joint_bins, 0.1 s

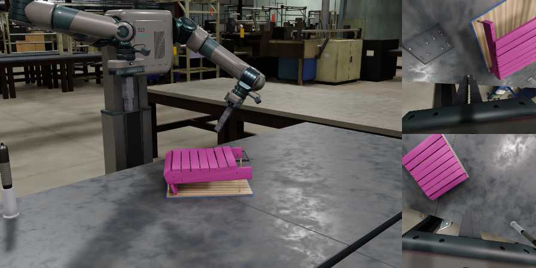R joints 116 64 -122 118 -84 77 40, 508 -380 312, 0 0 -100, 18 -98 0, 0. L joints 46 35 -57 105 86 -89 89, 478 86 153, -31 -44 -85, 54 -81 22, 6. Torso joints 812. Base. Camera 1765 -1172 582, -72 65 -24, 67 74 -1

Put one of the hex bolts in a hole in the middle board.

128 128 128 128 128 128 128 1 132 122 122 135 114 126 134 1 128 128 128 128
